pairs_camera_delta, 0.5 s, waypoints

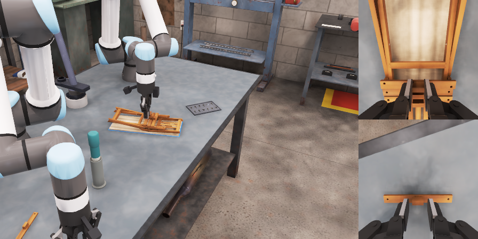R -260 324 867, -3 86 51, -70 34 -63, 28. L -141 -32 1433, -3 86 51, 13 -50 86, 17. Camera 772, 3 -86 -51

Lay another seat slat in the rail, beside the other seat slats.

R: position x=+1 y=+12 z=+6 | L: position x=+0 y=+4 z=+2 grip=-17
